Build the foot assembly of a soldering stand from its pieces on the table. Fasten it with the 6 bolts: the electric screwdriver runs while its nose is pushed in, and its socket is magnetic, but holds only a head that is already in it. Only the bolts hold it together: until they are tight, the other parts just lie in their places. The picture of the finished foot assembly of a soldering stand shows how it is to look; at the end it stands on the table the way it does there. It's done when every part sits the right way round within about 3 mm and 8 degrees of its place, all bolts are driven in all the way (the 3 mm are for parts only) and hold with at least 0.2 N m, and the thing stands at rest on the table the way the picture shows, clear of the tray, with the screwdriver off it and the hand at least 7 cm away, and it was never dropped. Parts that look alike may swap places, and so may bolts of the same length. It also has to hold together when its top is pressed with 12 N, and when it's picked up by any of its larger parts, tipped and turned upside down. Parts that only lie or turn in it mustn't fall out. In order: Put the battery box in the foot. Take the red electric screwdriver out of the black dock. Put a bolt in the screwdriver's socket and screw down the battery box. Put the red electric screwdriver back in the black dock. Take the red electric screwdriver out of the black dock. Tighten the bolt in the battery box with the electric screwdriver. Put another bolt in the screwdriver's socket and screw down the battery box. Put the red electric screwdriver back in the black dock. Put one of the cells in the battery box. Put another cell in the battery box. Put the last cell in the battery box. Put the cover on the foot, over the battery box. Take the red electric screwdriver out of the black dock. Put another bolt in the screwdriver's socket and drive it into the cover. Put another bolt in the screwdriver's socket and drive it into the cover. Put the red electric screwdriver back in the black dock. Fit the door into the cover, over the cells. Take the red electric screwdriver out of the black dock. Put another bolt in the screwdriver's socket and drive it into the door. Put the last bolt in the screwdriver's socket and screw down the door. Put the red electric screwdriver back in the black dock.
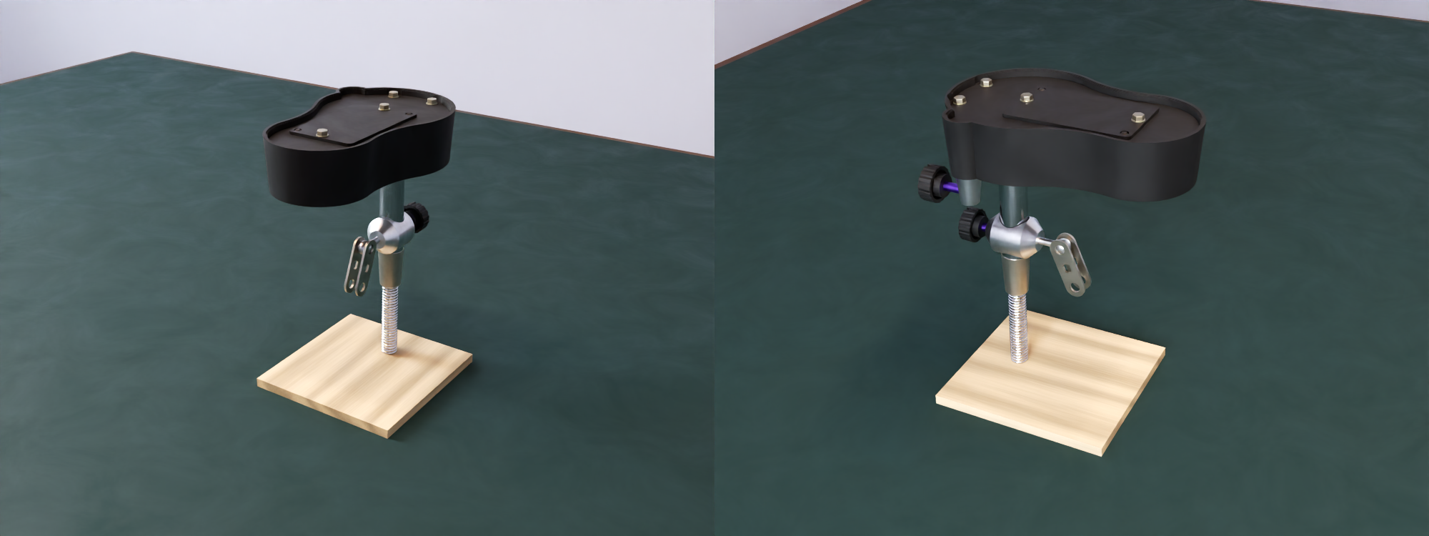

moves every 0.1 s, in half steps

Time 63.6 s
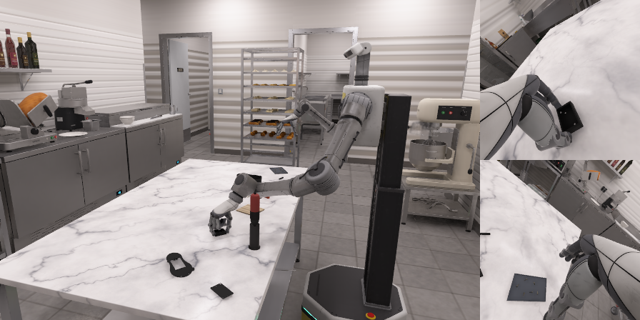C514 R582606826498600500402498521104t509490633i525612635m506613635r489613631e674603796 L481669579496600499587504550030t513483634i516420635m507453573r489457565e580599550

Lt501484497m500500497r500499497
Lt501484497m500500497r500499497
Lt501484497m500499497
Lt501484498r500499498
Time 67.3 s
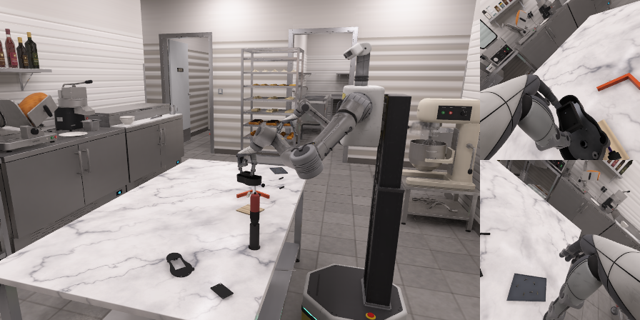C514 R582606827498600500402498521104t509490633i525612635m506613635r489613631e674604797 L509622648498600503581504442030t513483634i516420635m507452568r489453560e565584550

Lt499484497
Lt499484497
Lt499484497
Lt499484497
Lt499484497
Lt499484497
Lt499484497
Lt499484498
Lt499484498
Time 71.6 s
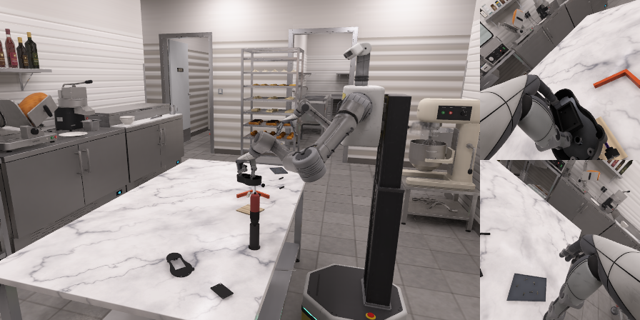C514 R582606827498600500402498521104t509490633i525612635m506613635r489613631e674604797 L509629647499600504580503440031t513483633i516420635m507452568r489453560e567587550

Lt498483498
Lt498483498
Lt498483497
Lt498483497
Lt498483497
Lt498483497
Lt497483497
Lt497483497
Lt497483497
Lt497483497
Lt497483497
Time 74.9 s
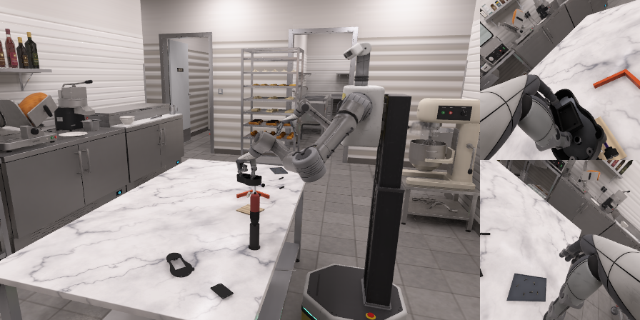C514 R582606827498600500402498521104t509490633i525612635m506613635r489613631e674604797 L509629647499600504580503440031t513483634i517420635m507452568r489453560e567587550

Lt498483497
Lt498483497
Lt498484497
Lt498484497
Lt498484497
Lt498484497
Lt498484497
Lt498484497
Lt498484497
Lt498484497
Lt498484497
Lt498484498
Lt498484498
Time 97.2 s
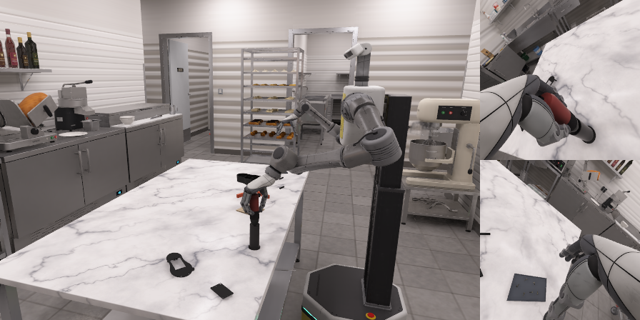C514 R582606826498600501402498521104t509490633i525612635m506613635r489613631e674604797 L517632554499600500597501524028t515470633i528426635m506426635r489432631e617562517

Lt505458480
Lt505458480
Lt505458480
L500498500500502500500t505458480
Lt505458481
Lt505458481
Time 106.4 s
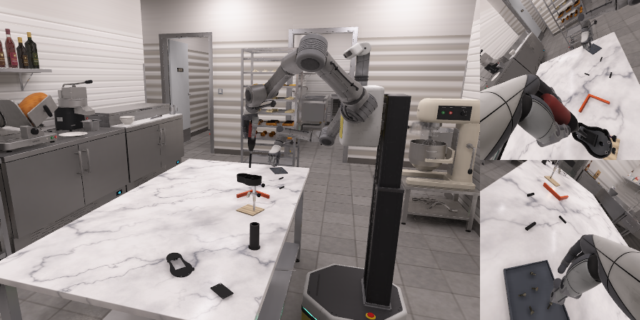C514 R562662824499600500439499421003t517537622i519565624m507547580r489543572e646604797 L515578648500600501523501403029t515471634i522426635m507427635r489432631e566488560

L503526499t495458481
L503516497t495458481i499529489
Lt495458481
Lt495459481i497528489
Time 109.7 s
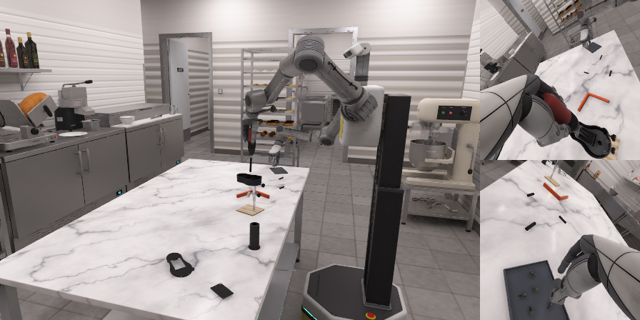C514 R562662824499600500439499421003t517537622i519565624m507547580r489543572e646604797 L515583648500600502523501403028t515471633i526426636m507427635r489432631e565489562

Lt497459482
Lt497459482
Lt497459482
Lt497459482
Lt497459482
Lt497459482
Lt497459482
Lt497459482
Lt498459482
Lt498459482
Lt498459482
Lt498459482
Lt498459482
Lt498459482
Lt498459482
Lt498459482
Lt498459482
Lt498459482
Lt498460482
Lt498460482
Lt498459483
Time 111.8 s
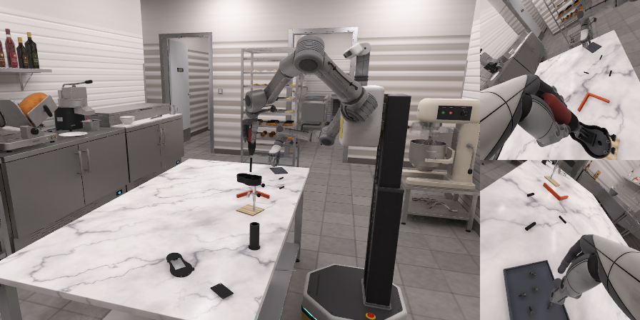C514 R562662824499600500439499421003t517537622i519565624m507547580r489543572e646604797 L515583648500600502523501403028t515471633i527426636m508427635r489432631e565489562

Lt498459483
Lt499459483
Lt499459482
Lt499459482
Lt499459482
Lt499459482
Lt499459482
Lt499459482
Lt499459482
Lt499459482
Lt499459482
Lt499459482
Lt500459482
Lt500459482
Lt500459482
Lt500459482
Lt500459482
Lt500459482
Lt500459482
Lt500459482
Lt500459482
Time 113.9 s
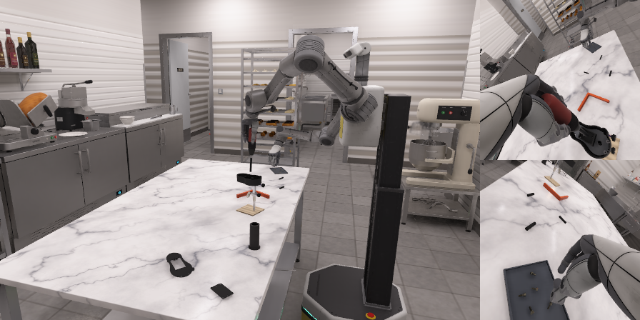C514 R562662824499600500439499421003t517537622i519565624m507547580r489543572e646604797 L515583648500600502523501403028t515471634i527426636m508427635r489432631e565489562

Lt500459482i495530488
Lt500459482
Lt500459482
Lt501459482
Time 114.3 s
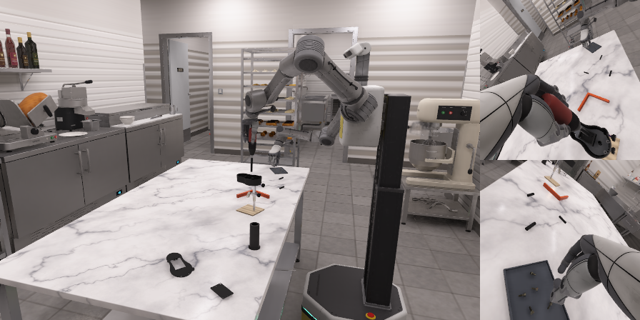C514 R562662824499600500439499421003t517537622i519565624m507547580r489543572e646604797 L515583648500600502523501403027t515471634i531427635m508427635r489432631e565489562

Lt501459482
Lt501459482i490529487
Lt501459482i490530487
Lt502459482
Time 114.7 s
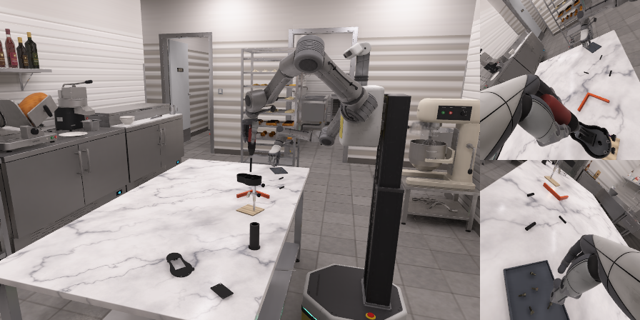C514 R562662824499600500439499421003t517537622i519565624m507547580r489543572e646604797 L515583648500600502523501403028t515471634i520426635m506428635r489432631e565489562

Lt502458481i500531487
Lt502458482
R507494503500504500500 Lt501458482
R513490510500512500500 Lt501458482
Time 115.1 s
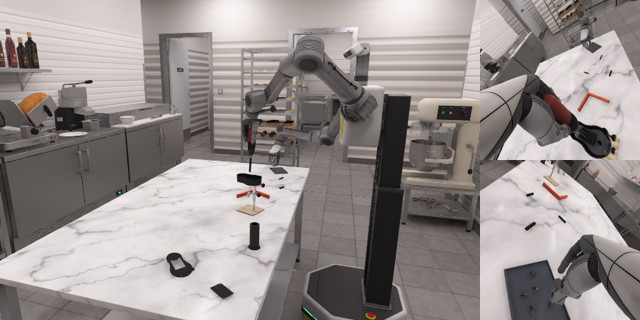C514 R562662824499600500437499422003t517537622i519565624m507547580r489543572e646604797 L515583648500600502523501403029t515472634i520426635m506428635r489432631e565489562

R526488520499524502500 Lt501458482
R535488529499534502500 Lt500458482
R540494533500538500500 Lt500458482
R537500534500536500500 Lt500458482
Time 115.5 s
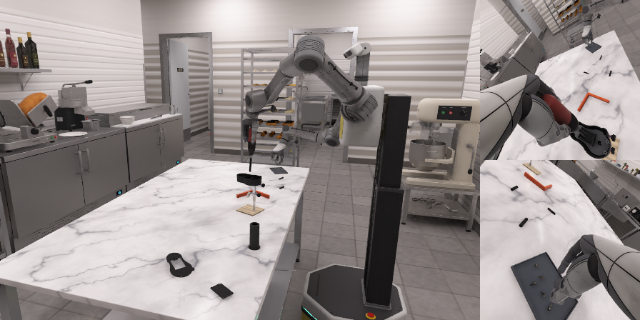C514 R569660831499600500421499439003t517537622i519565624m507547580r489543572e656605797 L516583648500600502523502403029t515472634i520426635m506428635r489432631e565489562

R526506525500526500500 Lt500458482
R514508513500516500500 Lt500458482
R506504505 Lt499458482
Lt499458482
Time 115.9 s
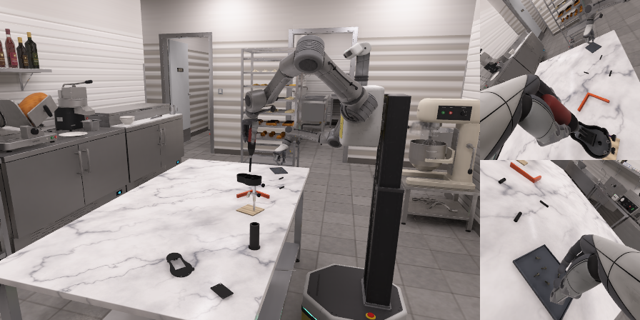C514 R572662834499600499415499448003t517537622i519565624m507547580r489543572e660606796 L515583648500600502523501403029t515472634i520426635m506428635r489432631e565489562

Lt499458482
Lt499458481
Lt498458481
R501498498 Lt498458482
Lt498458482
Lt498458481
Lt497458481
Lt497458481
Lt497458481
Lt497458481
Lt496458481
Lt496458481
Lt496458481
Lt496458481m500511496
Lt496458481
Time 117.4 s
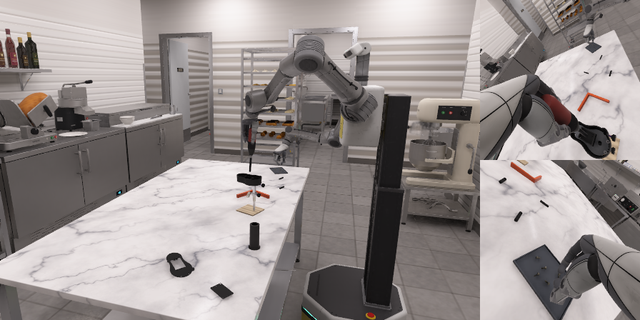C514 R572662834499600500415499447003t517537622i519565624m507547580r489543572e660606796 L515583648500600502523501403029t515472634i520426635m506428635r489432631e565489562

Lt496458481
Lt496458481
Lt496458481
Lt496458481
Lt496458481
Lt496458481
Lt495458481
Lt495457481
Lt495457481i501531488
Lt495457481
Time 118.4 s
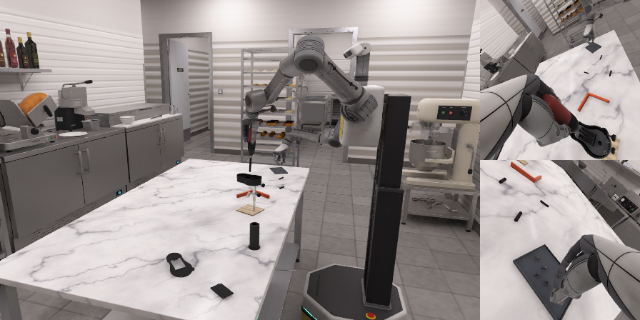C514 R572662834499600500415499447003t517537622i519565624m507547580r489543572e660606796 L515583648500600502523501403028t515472634i520426635m505428635r489432631e565489562

Lt495457480
Lt495457481i502531488
Lt495457481
Lt495458480i499529488
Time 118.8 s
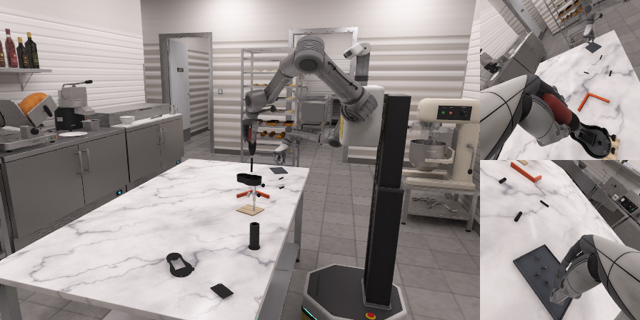C514 R572662834499600500415499447003t517537622i519565624m507547580r489543572e660606796 L515583648500600502523501403027t515471634i530427635m506429635r489432631e565489562

Lt495458480i494525490
Lt495458481i494526490
Lt495459481i495528489
Lt495460482
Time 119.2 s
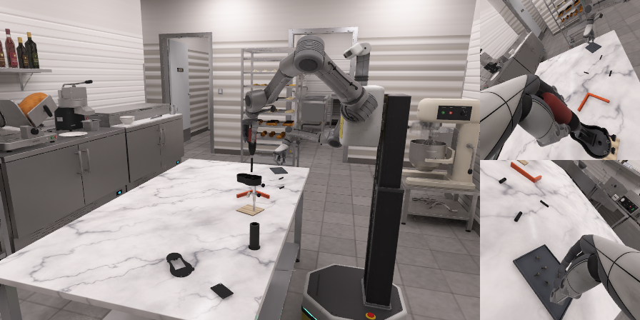C514 R572662834499600500415499447003t517537622i519565624m507547580r489543572e660606796 L515583648500600502523501403027t515470633i527425636m506428635r489432631e565489562

Lt495460482
Lt495460482i496529489
Lt495460482
Lt495460482
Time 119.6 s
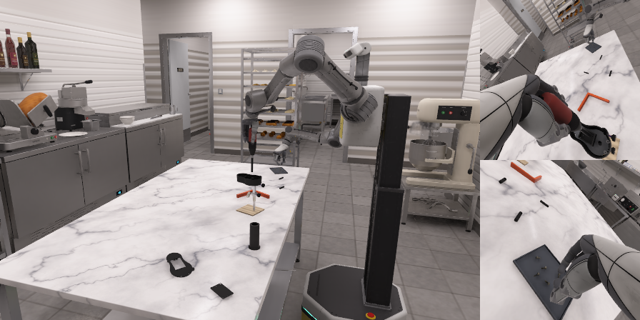C514 R572662834499600500415499447003t517537622i519565624m507547580r489543572e660606796 L515583648500600502523501403027t515470633i530426635m506428635r489432631e565489562

Lt495460482i493527490
Lt495460482i492527490
Lt495460482
Lt495460482i492528489
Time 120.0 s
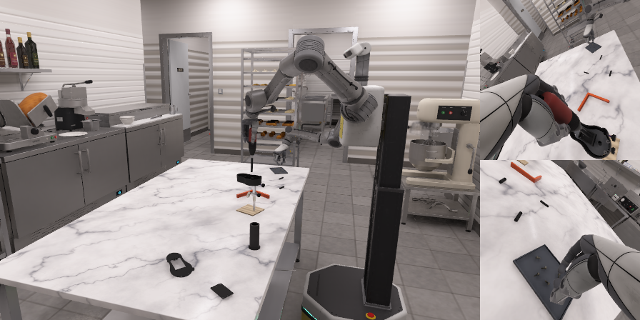C514 R572662834499600500415499447003t517537622i519565624m507547580r489543572e660606796 L515583648500600502523501403027t515470633i529426636m506429635r489432631e565489562

Lt495460482
Lt495460482i493529489
Lt495460482i494530488m501511496
Lt495460482
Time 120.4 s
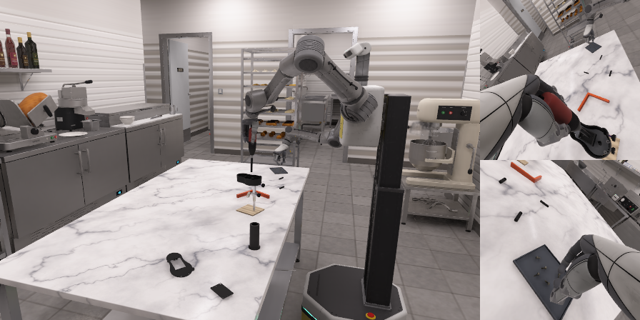C514 R572662834499600500415499447003t517537622i519565624m507547580r489543572e660606796 L515583648500600502523501403027t515470633i528425636m506429635r489432631e565489562

Lt495460482
Lt495460482
Lt495460482
Lt495460482m501510496
R502500496 Lt495460482
R502508496 Lt495460482
R505518494 Lt495460482
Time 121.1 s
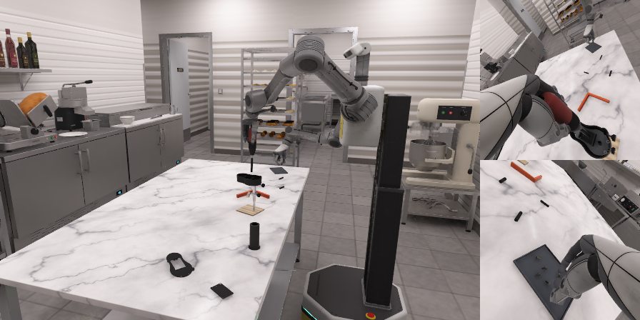C514 R572663833499600500415499447003t517537622i519565624m507547580r489543572e660606796 L515583648500600502523501403027t515470633i529426636m507428635r489432631e565489562

R506528492 Lt496460482
R506532492 Lt496460482
R504528495 Lt496460482i493530488
R502520496 Lt496460482
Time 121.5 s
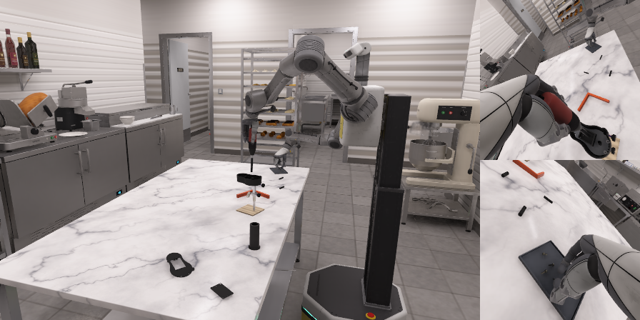C514 R573669832499600500415499447003t517537622i519565624m507547580r489543572e659608794 L515583648500600502523501403027t515470633i528425636m507428635r489432631e565489562

R502512496 Lt496460482
Lt496460482i496532487
Lt496460482
R501498498 Lt496460482i494531487
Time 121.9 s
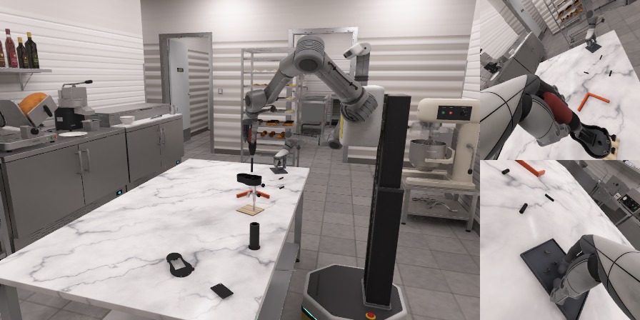C514 R573671832499600500415499447003t517537622i519565624m507547580r489543572e659609793 L515583648500600502523501403026t515470633i532427635m508428635r489432631e565489562

Lt496460482i490529488m499510497
Lt496460483
Lt496460482i495532487
Lt496460482m501511496
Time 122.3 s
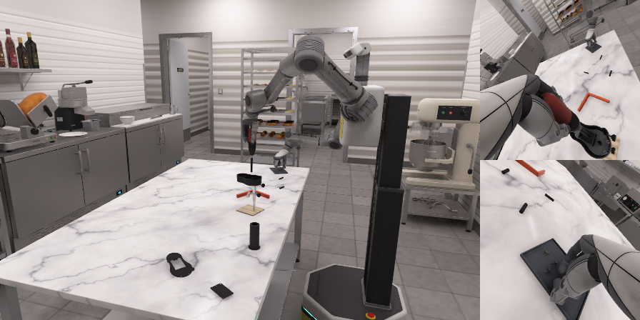C514 R573671832499600500415499447003t517537622i519565624m507547580r489543572e659609793 L515583648500600502523501403028t515470633i523425636m506428635r489432631e565489562

Lt496460482
R501500498 Lt496459482i502533487
Lt496459482
R503500499 Lt496459482
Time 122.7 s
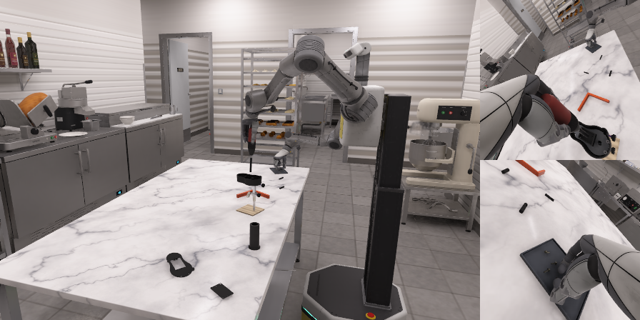C514 R573672832499600500415499447003t517537622i519565624m507547580r489543572e659609793 L515583648500600502523501403028t515471634i518425635m506428635r489432631e565489562

R503500499 Lt496459482
Lt495459482
Lt495459481
Lt495459481
Lt495459481
Ri499500500 Lt495458481
Rt500501500 Lt495458481
Rt500502500i500499500 Lt495458481
Rt501505499i501496499m500500498r500501498 Lt495458481
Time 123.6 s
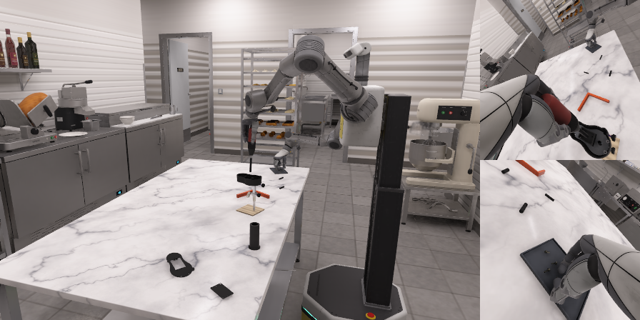C514 R573672832499600500415499447002t518538622i519564623m507547580r489543572e659609793 L515583648500600502523501403028t515471634i519425635m506428635r489432631e565489562

Ri501495498m500500496r500500497 Lt495458481
Rt501505498i501495498r500500497 Lt495458481
Rt500503499i500497499m500500497r500500497 Lt495458481
Rt500503499i500498500m500500497r500500497 Lt495458481
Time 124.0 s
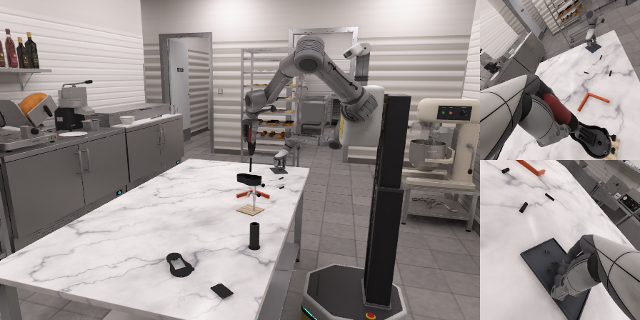C514 R573672832499600500415499447000t519543621i520559621m507547575r489544567e659609793 L515583648500600502523501403028t515471634i519425635m506428635r489432631e565489562

R501498498t500502500i500498500m500500497r500500497 Lt495458481
Rt500502500m500500497r500500497 Lt495458481
Rm500500497r500501497 Lt495458481
R503498499t500502500i500498500m500500497 Lt495458481
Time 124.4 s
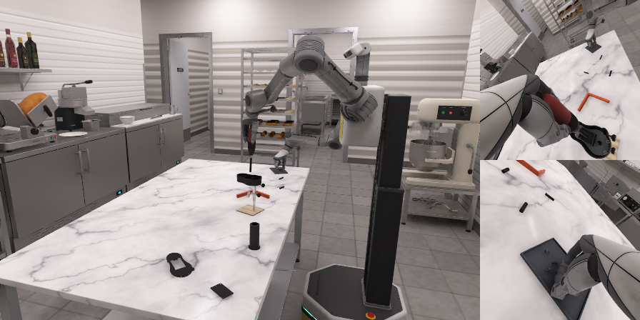C514 R573672832499600500415499447000t519544621i520558622m507547571r489544563e658609793 L515583648500600502523501403028t515471634i519425635m506428635r489432631e565489562

R503500499m500501498r500501498 Lt495458481
Rt500503499i500497499m500501498r500501498 Lt495458481
Rt500503499 Lt495458481
Rt500503499r500501499 Lt495458481
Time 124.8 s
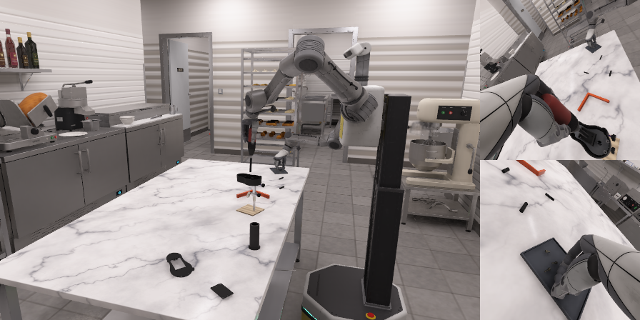C514 R573672832499600500415499447000t519545621i520557622m507548569r489545561e658609793 L515583648500600502523501403028t515471634i519425635m506428635r489432631e565489562

Rt500503499 Lt495458481
Rt500503499 Lt495458481
Rt500503499 Lt494458481
Rt500503499 Lt494458481i503532488
Rt500503499 Lt494458481
Rt500503499e505486513 Lt494458480i500530488m500510496
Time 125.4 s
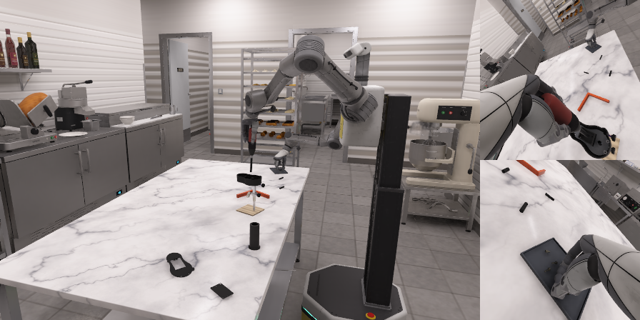C514 R573672832499600500415499447000t519545621i520557622m507548569r489546561e658609793 L515583648500600502523501403028t515471634i527426636m508428635r489432631e565489562

Rt500503499 Lt494458480i496526490
R501496498t500503499 Lt494458481
R501496498t500503499 Lt494459481i496528489m500511496
Rt500503499 Lt494460482i495527490
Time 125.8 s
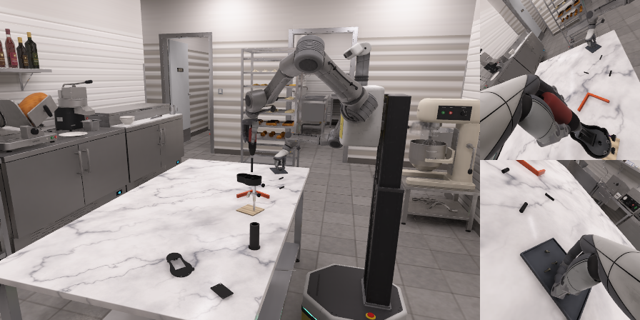C514 R573672832499600500415499447000t519545621i520557622m507548569r489546561e660607795 L515583648500600502523501403027t515470633i528425636m507428635r489432631e565489562

Rt500503499 Lt494460482i495528490
Rt500503499 Lt494460482
Rt500503499 Lt494460482i494527490
Rt500503499i501497499 Lt494460482
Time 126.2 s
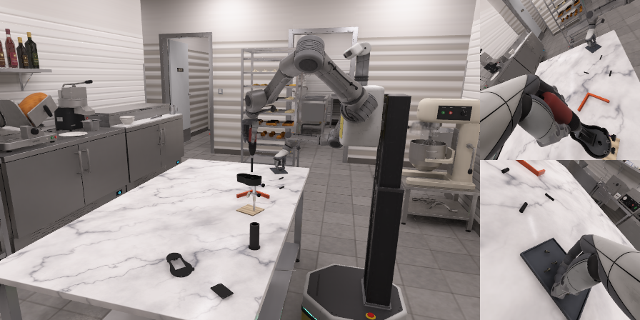C514 R573672832499600500415499447000t519545621i520558622m507548569r489546561e660607795 L515583648500600502523501403027t515470633i529426636m508428635r489432631e565489562

Rt500503499 Lt494460482
Rt500503499 Lt495460482
Rt500503499i500496499 Lt495460482
Lt495460482
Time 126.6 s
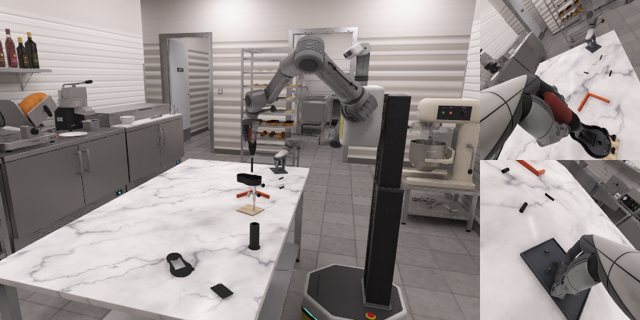C514 R573672832499600500415499447000t519545622i520557623m507548569r489546561e660607795 L515583648500600502523501403027t515470633i529426636m508428635r489432631e565489562

Rt500504499 Lt495460482
Rt500504498 Lt495460482
Rt500504498 Lt495460482
Rt500504498 Lt496460482
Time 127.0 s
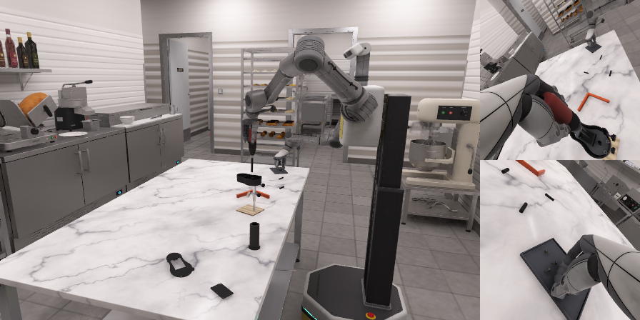C514 R573672832499600500415499447000t519545622i520557623m507548569r489546561e660607795 L515583648500600502523501403027t515470633i529426636m508428635r489432631e565489562

Rt500504498 Lt496460482i493528489
Rt500504498 Lt496460482
Rt500504498 Lt496460482
Lt496460482i494529489
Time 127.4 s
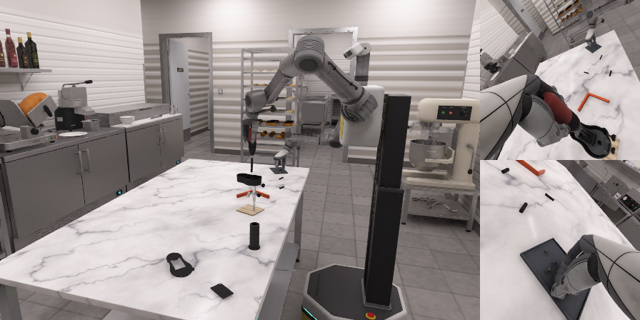C514 R573672832499600500415499447000t519545622i520557623m507548569r489546561e660607795 L515583648500600502523501403027t515470633i528425636m507428635r489432631e565489562

Lt496460482
Lt496460482
Lt496460482i496530488
Lt496460482
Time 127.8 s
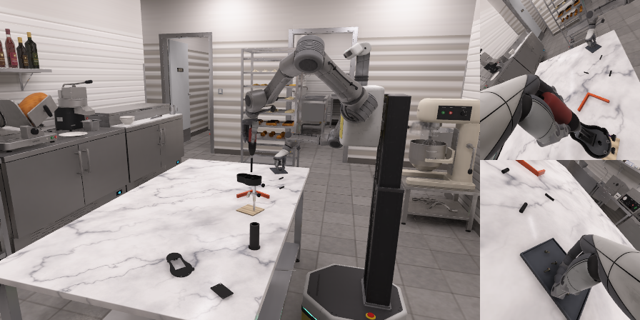C514 R573672832499600500415499447000t519545622i520557623m507548569r489546561e660607795 L515583648500600502523501403028t515470633i527425636m507428635r489432631e565489562

Lt496460482
Lt496460482i494529489
Lt496460482
Lt497460482
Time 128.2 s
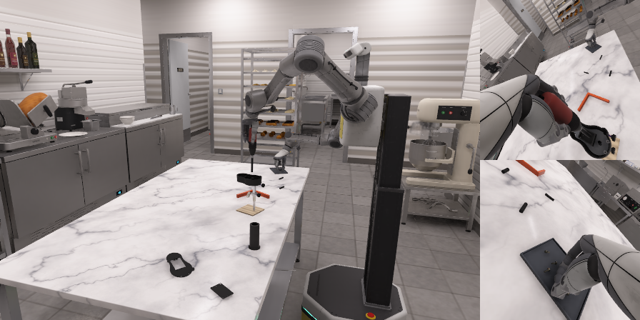C514 R573672832499600500415499447000t519545622i520557623m507548569r489546561e660607795 L515583648500600502523501403027t515470633i530426636m508428635r489432631e565489562

Lt497460482
Lt497460482
Lt497460482
Lt497460482
Lt497460482
Lt498460482i492529488
Lt498460482
Lt498460482
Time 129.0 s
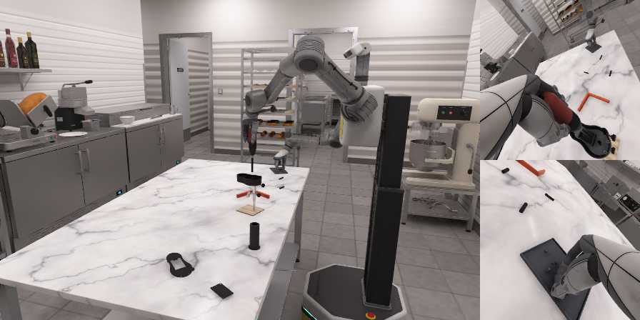C514 R573672832499600500415499447000t519545622i520557623m507548569r489546561e660607795 L515583648500600502523501403027t515470633i530426636m507428635r489432631e565489562

Lt498460482
Lt498460482
Lt499460483i492530488
Lt499460483
Rt500504499 Lt499460483m500509497
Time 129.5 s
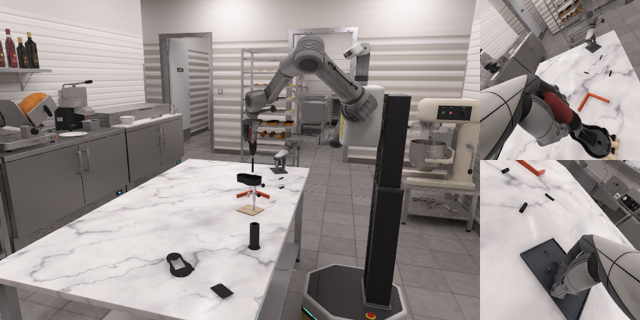C514 R573672832499600500415499447000t519545622i520557623m507548569r489546561e660607795 L515583648500600502523501403025t515470633i533427635m507430635r489432631e565489562

Lt499460482
Lt499460482
Lt500460482i488530487
Lt500460482
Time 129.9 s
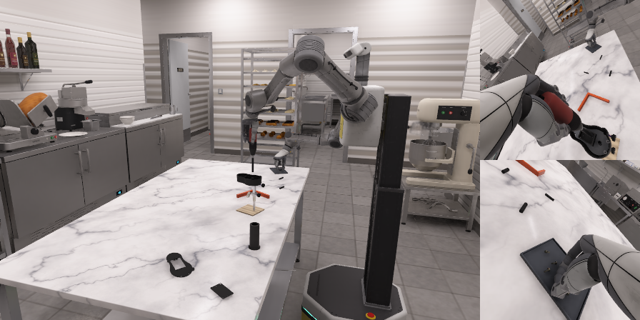C514 R573672832499600500415499447000t519545622i520557623m507548569r489546561e660607795 L515583648500600502523501403026t515470633i530426636m507429635r489432631e565489562

Ri501496498 Lt500460482
Lt501460482i493532486
Lt501460482i493533486
Lt501460482
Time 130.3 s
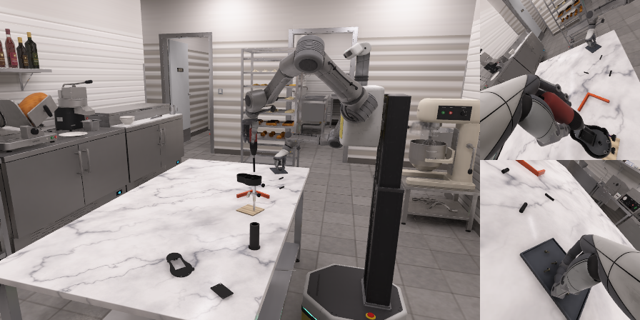C514 R573672832499600500415499447000t519545622i520557623m507548569r489546561e660607795 L515583648500600502523501403023t515470633i538429635m508431634r489432631e565489562

Lt501460482i483530487m500506498
Lt502460482i483531486m500505498
Lt502460482
Lt503460482i487533485
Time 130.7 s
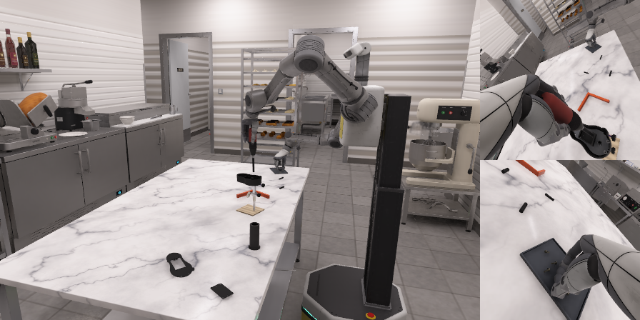C514 R573672832499600500415499447000t519545622i520557623m507548569r489546561e660607795 L515583648500600502523501403026t515470633i528425636m506430635r489432631e565489562

Lt503460482m501507497
Lt503460482
Lt503460482
Lt503460482
Lt503460482
Lt503460482
Lt503460482
Lt503460482
Lt503460482
Lt503460482
Lt503460482
Lt503460482
Lt503460482
Lt503460482
Lt503460482
Lt503460482
Lt503460482
Lt503460482
Lt503460482
Lt503460482
L503492499t503460482
L502486496t503460482
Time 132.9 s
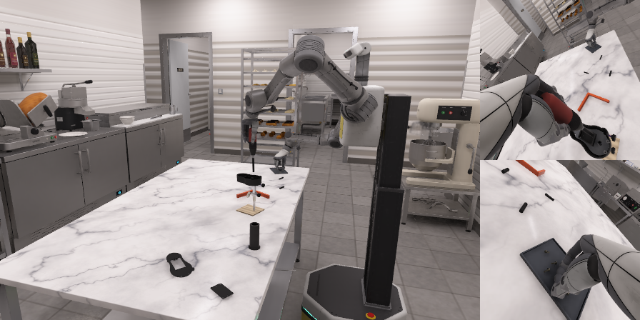C514 R573672832499600500415499447000t519545622i520557623m507548569r489546561e660607795 L515582648500600502523501403026t515470633i528425636m506430635r489432631e565489562

L502472496t503460482
L502458496t503460482
L501446498t503460482
L503438499t503460482
